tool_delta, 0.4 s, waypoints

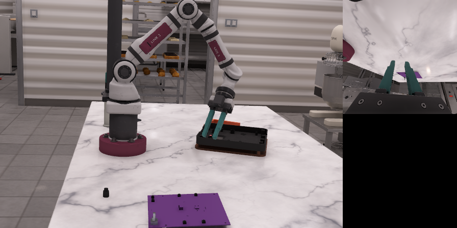R 151 400 1476, -32 79 -53, 88 3 -48, 27. Camera 498, 1 22 97, 100 -5 0

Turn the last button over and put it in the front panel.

R382483591528494533500
